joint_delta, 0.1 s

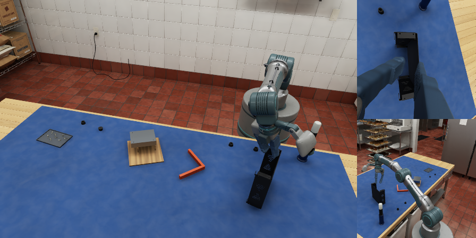R joints 13 54 37 19 103 23, 699 -72 229, -17 36 -92, 57 79 20, 26. Torso joints 56. Base. Camera 1466 -284 884, -79 -16 -59, -23 97 3

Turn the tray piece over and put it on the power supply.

R457483511407436439500 B500500500
